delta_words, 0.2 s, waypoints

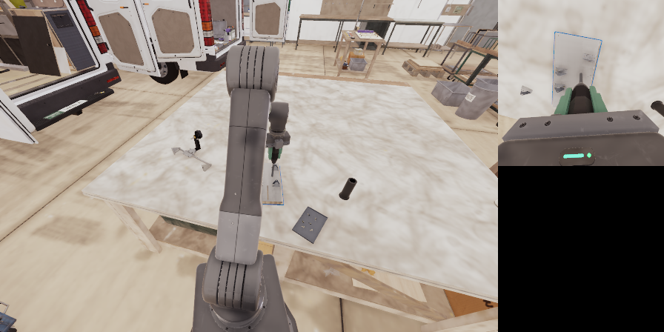R 119 573 682, 0 100 1, 98 0 20, 32. Base. Camera 736, 0 68 73, 100 0 0

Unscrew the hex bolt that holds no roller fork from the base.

R left 1 down 1 near 1 cw 1 close 32 B500500500
